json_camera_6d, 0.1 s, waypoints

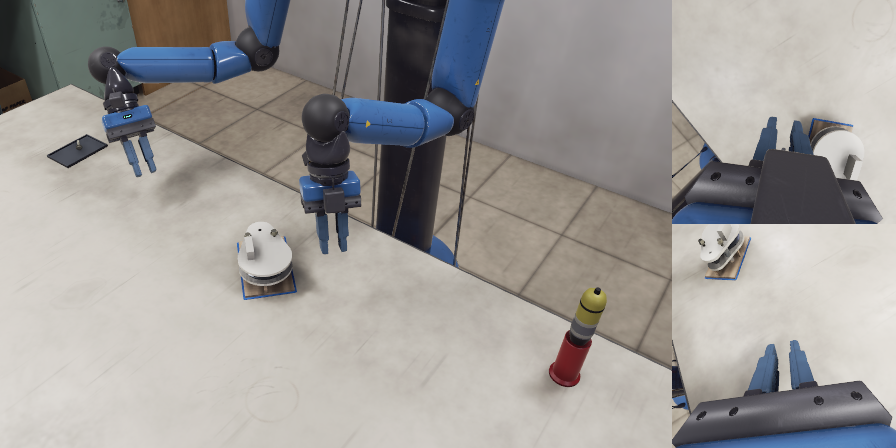R -397 -115 1280, 32 94 7, -87 32 -37, 19. L -5 34 1069, 5 90 43, -98 13 -15, 22. Base. Camera 818, 0 -76 -65
{"right": {"position": [-0.397, -0.115, 1.280], "rotation": [0.374, -0.064, -0.925, -0.870, 0.322, -0.374], "gripper": 0.019}, "left": {"position": [-0.005, 0.034, 1.069], "rotation": [0.194, 0.410, -0.891, -0.980, 0.129, -0.154], "gripper": 0.022}, "base": [0.000, 0.000, 0.000]}

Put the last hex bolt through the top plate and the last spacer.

{"right": {"position": [-0.458, -0.141, 1.325], "rotation": [0.406, 0.147, -0.902, -0.887, 0.300, -0.351], "gripper": 0.019}, "left": {"position": [-0.006, 0.034, 1.069], "rotation": [0.185, 0.412, -0.892, -0.982, 0.123, -0.146], "gripper": 0.022}, "base": [0.000, 0.000, 0.000]}
